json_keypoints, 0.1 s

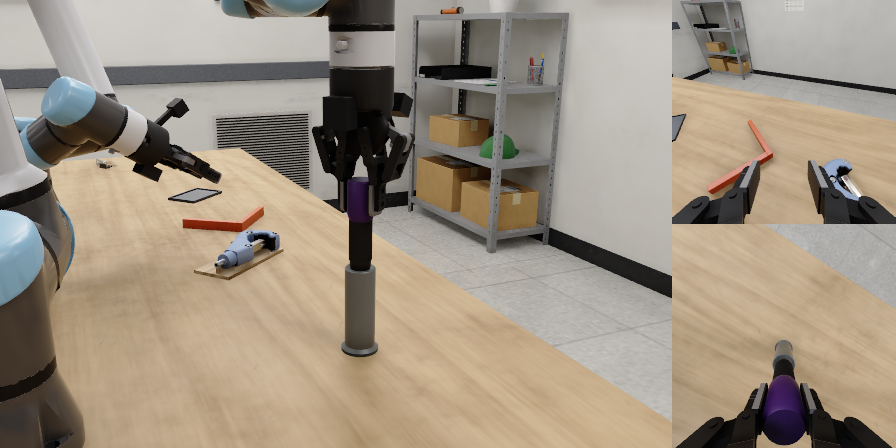R 475 -356 968, 0 0 -100, 50 -87 0, 34. L 379 139 905, 80 29 -53, 34 -94 0, 50. Camera 148 -1066 1163, 37 89 -29, 92 -38 0
{"right": {"points": [475.1, -355.2, 1088.3, 461.7, -332.1, 968.2, 488.8, -379.1, 968.4]}, "left": {"points": [283.6, 104.3, 968.7, 391.0, 106.4, 904.7, 367.0, 172.1, 904.9]}}

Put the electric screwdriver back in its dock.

{"right": {"points": [474.8, -354.2, 1086.7, 456.0, -321.7, 966.7, 493.7, -386.9, 966.8]}, "left": {"points": [283.5, 104.4, 968.7, 390.9, 106.5, 904.8, 367.0, 172.2, 905.0]}}
